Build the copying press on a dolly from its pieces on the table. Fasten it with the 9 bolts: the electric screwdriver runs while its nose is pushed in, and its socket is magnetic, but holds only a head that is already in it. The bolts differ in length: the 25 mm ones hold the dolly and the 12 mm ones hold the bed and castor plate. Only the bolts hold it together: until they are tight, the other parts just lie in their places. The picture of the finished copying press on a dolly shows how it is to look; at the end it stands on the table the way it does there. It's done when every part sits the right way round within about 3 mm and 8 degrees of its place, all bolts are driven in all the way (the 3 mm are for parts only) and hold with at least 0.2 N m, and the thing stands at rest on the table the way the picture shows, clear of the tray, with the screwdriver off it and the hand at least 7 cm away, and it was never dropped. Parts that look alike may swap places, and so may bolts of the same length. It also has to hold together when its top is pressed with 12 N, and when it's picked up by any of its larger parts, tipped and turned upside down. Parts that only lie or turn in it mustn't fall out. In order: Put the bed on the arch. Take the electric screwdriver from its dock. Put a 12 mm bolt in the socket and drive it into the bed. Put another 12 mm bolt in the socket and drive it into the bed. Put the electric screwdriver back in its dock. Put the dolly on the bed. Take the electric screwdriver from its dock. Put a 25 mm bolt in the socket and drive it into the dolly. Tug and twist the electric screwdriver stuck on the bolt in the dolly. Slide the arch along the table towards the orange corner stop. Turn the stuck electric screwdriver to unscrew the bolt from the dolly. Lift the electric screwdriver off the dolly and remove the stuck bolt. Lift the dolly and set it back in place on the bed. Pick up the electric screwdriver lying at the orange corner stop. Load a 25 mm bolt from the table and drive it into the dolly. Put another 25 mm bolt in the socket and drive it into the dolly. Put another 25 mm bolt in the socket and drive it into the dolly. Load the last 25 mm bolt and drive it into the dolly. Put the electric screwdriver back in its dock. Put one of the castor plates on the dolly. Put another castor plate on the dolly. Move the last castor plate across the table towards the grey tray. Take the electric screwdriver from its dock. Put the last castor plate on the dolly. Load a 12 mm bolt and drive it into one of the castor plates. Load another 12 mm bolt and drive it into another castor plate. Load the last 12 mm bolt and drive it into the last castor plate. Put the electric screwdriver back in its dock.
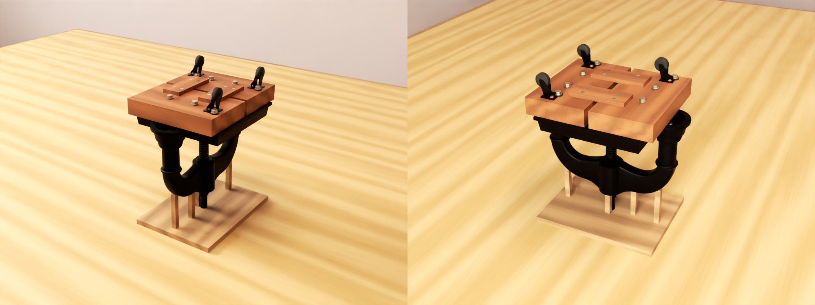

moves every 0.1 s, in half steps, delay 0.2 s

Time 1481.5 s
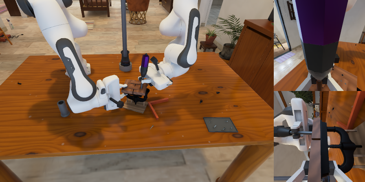C539 R489629419589501546500600499034e404527445 L506612415412503453453500588011e566503490

hold
hold
hold
hold
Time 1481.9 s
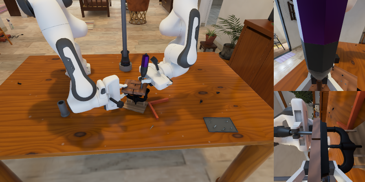C539 R489629418589500546500600499033e404527445 L506612415412502453453500588011e566503490

hold
hold
hold
hold
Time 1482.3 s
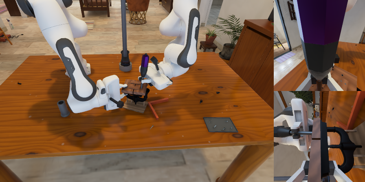C539 R489629419589500546500600499034e404527445 L506612415412502453453500588011e566503490

hold
hold
hold
hold
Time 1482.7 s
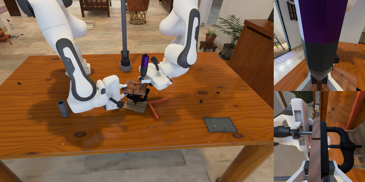C539 R489629418589500546500600500034e404528445 L506612415412502453453500588011e566503490

hold
hold
hold
hold
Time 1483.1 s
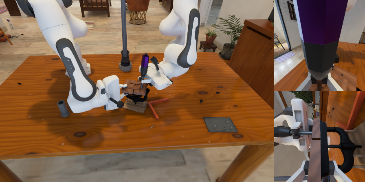C539 R489629418589500546500600499034e404528445 L506612415412502453453500588011e566503490

hold
hold
hold
hold
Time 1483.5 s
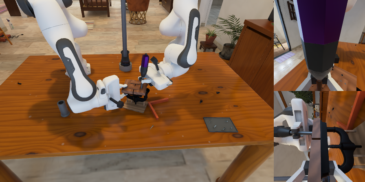C539 R489629419589500546500600499034e404528445 L506612415412502453453500588011e566503490

hold
hold
hold
hold
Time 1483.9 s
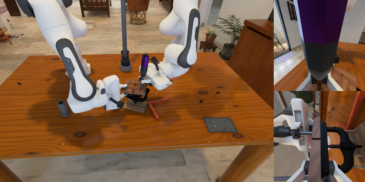C539 R489629419589500546500600500034e404528445 L506612415412502453453500588011e566503490

hold
hold
hold
hold
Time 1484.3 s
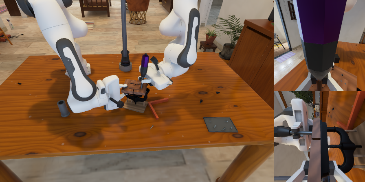C539 R489629419589500546500600500034e404528445 L506612415412502453453500588011e566503490

hold
hold
hold
hold
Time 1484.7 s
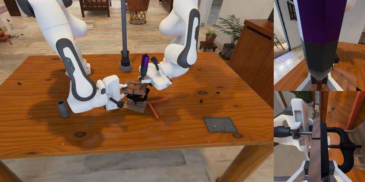C539 R489629419589500546500600500033e404528445 L506612415412502453453500588011e566503490

hold
hold
hold
hold
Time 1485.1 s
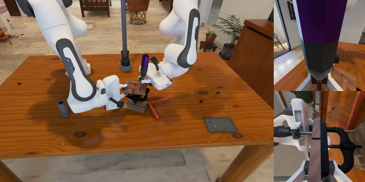C539 R489629419589500546500600500034e404528445 L506612415412502453453499588011e566503490

L501500504501500499515
hold
hold
hold
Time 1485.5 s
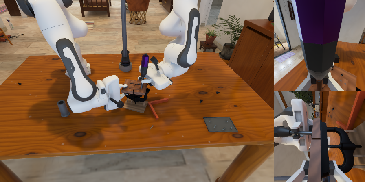C539 R489629419589500546500600500034e404528445 L506612416412503453453499588019e566503490

L500502500500506500500
L499500501500516500500
L499500501497528500500
L499500501496542499500
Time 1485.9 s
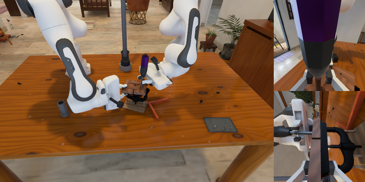C539 R489629419589500546500600500034e404528445 L506612416409503458458499591026e567503489

L501502501496552499500
L503500503494554500500
L504500504494554500500
L503500506496554499500
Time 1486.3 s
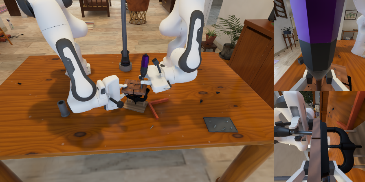C539 R489629419589500546500600500034e404528445 L506612416401503486486502599026e569506483

L503502503496554499500
L501502504496554499500e494534452
L501502504494554500500
L501500504494554500500
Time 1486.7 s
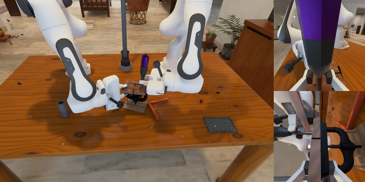C539 R489629419589500546500600500033e404528445 L507612417403504526526505596026e571512473

L503500503496554499500
L501500504496554499500
L501502504496552499500
L501502504493552499500
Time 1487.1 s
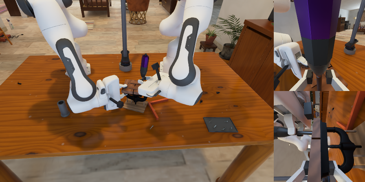C539 R489629419589500546500600500033e404528445 L507612418421507561562508578026e569519464

L500500503494548500500
L500500503497540500500
L501500501499526499500
hold
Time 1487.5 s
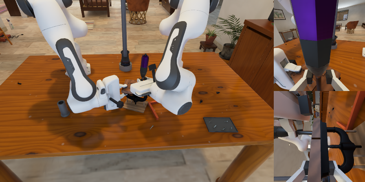C539 R489629419589500546500600500033e404528445 L508613419451511587587510548026e565529455

L497500500500502500474
hold
hold
hold
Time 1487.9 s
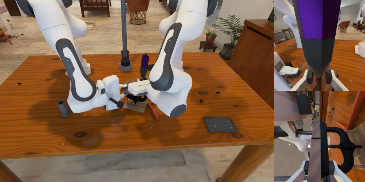C539 R489629419589500546500600500033e404528445 L508613419455511589589509544017e564531454

hold
hold
L501500499500496500500
L501500499500490500500
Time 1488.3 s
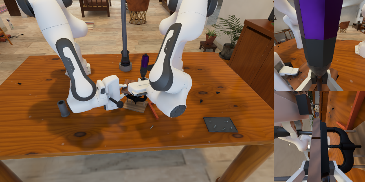C539 R489629418589500546500600499034e404527445 L508613419456511589590510543010e564531454

L501500499500480500500
L500500500499472499500
L501500499499468499500
L500500497500464497500
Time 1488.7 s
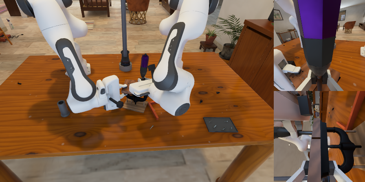C539 R489629418589500546500600499033e404528445 L507613419446510583584510553010e565529455

L500500497500464497500
L500500497499464499500
L500500497499464499500
L500500497500464500500
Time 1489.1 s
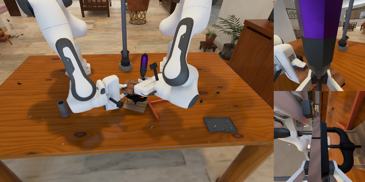C539 R489629418589501546500600499033e404527445 L507613419425511565566510575010e568520463

L501500499500464497500
L500500497500462497500
L500500497500462500500
L501500499500462500500
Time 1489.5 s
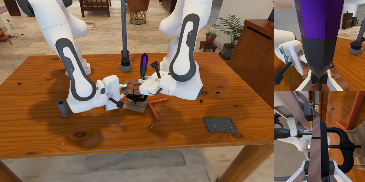C539 R489629418589501546500600499034e404527445 L506613418410511543544510589010e569514470

L500500497501464499500
L501500499503466497500
L503500497501464499500
L500500497499462499500
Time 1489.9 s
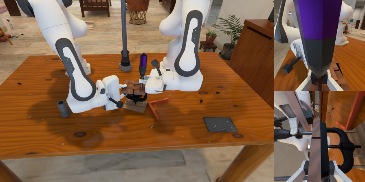C539 R488630418589501546500600499032e404528445 L506613418402511518519509598011e570509477

L500500497500462500500
L501500499501462499500
L501498499501464499500
L501498499501464499500
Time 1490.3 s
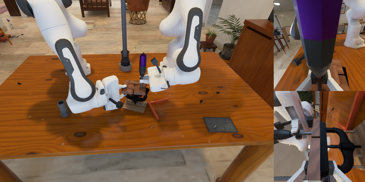C539 R488630418589500546500600500032e404528445 L506613417401510490491510599011e568505484

L501498499501464499500
L501500499501466499500
L501500499503472497500
L500500500503478497500
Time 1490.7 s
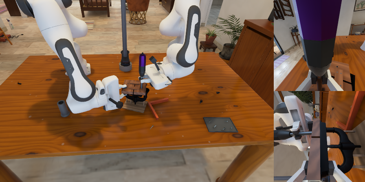C539 R488630418589500546500600500032e404528445 L506612417406510466467510594011e567503490

L501500501501484499500
hold
hold
hold
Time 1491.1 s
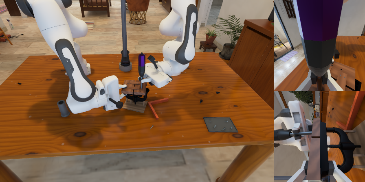C539 R488629418589500546500600500032e404528445 L506612416413511453453510588011e565502494

hold
hold
hold
L499500501501502499500
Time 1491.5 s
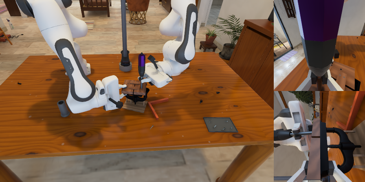C539 R488630418589500546500600500032e403528445 L506612416413511453454510588011e565502494

hold
hold
hold
hold
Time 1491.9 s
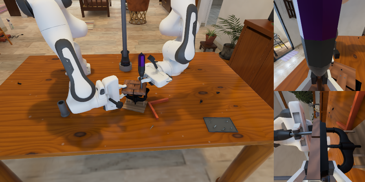C539 R488630418589500546500600500032e403528445 L506612416413511452453510588011e565502494

hold
hold
hold
hold
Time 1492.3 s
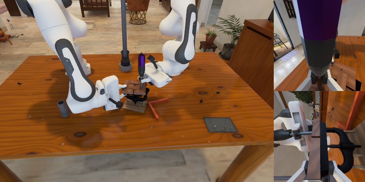C539 R488630418589500546500600500032e404528445 L506612416413511453454510588011e565502495

hold
hold
hold
hold
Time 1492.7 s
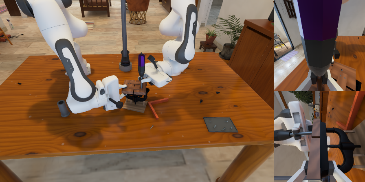C539 R488629418589500546500600500031e404528445 L506612416413510452452510587011e565502495

hold
hold
hold
hold
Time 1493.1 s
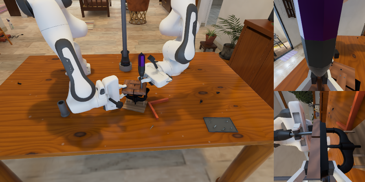C539 R488630418589500546500600500032e404528445 L506612416413511453454510588011e565502495

hold
hold
hold
hold
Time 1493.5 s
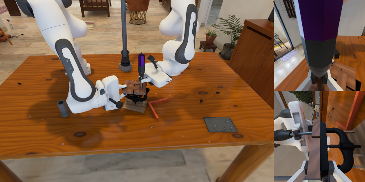C539 R488630418589500546500600500032e404528445 L506612416413511452453510588010e565502495

hold
hold
hold
hold
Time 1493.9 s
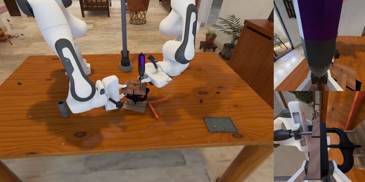C539 R488630418589500546500600500032e404528445 L506612416413511452453510588011e565502495

hold
hold
hold
hold
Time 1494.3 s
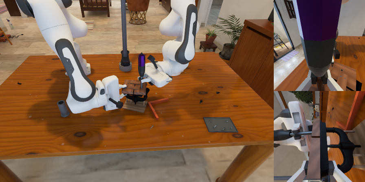C539 R488630418589500546500600500031e404528445 L506612416413511452453510588011e565502495

hold
hold
hold
hold
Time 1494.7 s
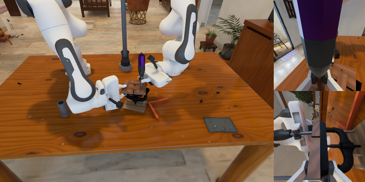C539 R488630418589500546500600500032e404528445 L506612416413511453454510588011e565502494

hold
hold
hold
hold
